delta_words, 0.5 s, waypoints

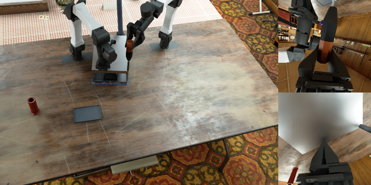R -68 1179 1126, 13 99 -4, 97 -13 -21, 0. L 39 1005 1110, -56 35 -75, 80 0 -59, 34. Camera 2071, 7 78 63, 100 -9 0

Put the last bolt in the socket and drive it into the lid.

R right 0 L right 1 ccw 9 close 11
